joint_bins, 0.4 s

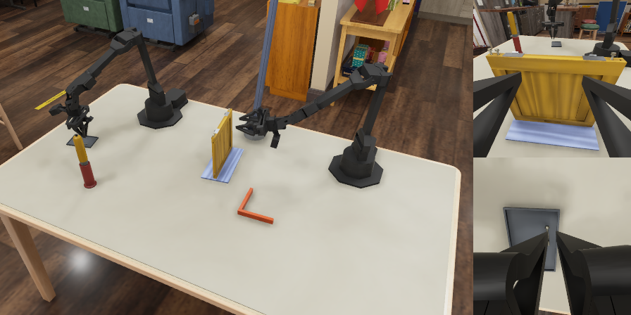R joints -24 10 109 0 60 46, 399 -623 821, 0 0 -100, 94 33 0, 9. L joints 63 -5 132 152 26 19, 233 34 967, 25 -94 -23, -97 -24 -6, 64. Camera 1441 582 1843, -71 -33 -62, -43 90 0

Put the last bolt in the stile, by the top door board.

121 141 137 128 107 127 33 128 128 128 128 128 128 248
